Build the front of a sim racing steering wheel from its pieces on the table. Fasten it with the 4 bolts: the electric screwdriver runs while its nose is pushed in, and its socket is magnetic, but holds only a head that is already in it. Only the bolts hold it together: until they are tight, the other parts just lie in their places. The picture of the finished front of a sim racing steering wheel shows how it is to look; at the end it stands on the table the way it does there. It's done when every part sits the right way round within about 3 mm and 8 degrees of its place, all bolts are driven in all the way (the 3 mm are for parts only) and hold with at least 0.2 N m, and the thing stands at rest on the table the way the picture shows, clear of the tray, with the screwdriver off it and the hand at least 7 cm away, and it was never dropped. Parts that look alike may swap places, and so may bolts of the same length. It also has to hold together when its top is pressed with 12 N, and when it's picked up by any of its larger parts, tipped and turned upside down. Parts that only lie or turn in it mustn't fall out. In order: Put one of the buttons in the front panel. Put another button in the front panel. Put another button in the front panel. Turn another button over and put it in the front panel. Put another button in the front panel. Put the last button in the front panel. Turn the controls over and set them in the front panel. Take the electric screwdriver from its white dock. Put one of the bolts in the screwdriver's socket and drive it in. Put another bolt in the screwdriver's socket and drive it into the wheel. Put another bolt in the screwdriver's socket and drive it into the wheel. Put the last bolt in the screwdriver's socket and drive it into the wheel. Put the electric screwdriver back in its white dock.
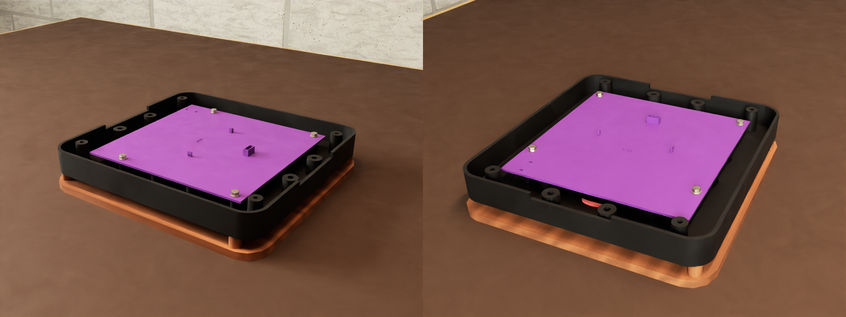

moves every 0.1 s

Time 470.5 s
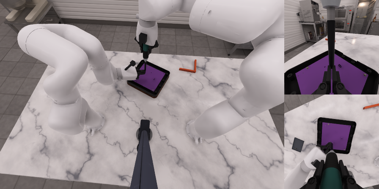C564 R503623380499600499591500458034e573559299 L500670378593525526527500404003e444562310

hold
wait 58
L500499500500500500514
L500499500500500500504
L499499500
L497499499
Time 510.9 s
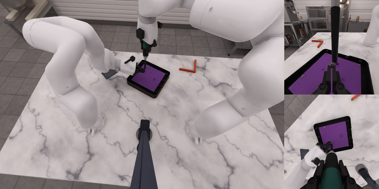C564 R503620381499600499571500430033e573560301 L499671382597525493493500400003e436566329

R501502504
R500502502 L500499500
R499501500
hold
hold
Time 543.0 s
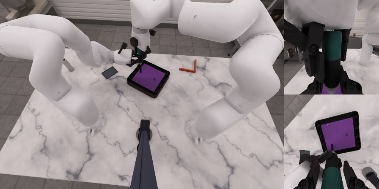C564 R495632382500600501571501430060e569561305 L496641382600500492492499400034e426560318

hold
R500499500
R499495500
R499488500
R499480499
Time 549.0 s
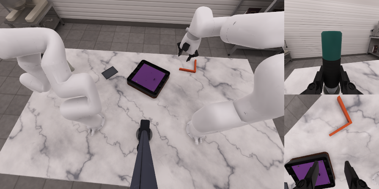C564 R568651395500600500571500430060e583557294 L351661406525500597597499475034e400577344

L500503500
L500502500
hold
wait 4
L500500499500500500526
hold
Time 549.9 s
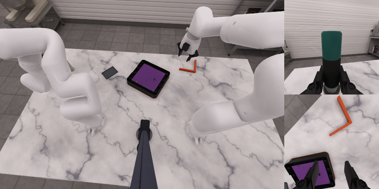C564 R568651395500600500571500430060e583557294 L351662406525500597597500475034e400578344

hold
hold
hold
hold
hold
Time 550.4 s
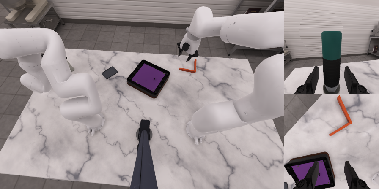C564 R568651395500600500571500430060e583557294 L351662406525500597597500475060e400578344

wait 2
L499500498
L498500494
L496501487
L494501481
L492500474
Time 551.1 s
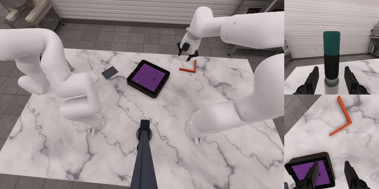C564 R568651395500600500571500430060e583557294 L349662401525500597597500475060e398578344

L491499469
L491500469
L493500475
L496500482e492505501
L497500487
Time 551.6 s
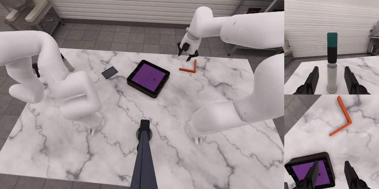C564 R568651395500600500571500430060e583557294 L345662387524500597597500476060e392579342

L500501495
L499500498
hold
hold
hold
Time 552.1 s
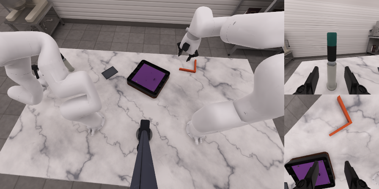C564 R568651395500600500571500430060e583557294 L345662385525500597597500475060e392580342

hold
hold
hold
hold
hold
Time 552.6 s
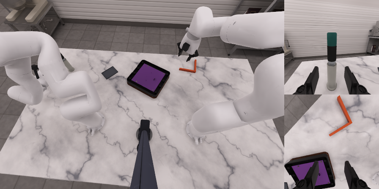C564 R568651395500600500571500430060e583557294 L345662385525500597597500475060e392580342

done
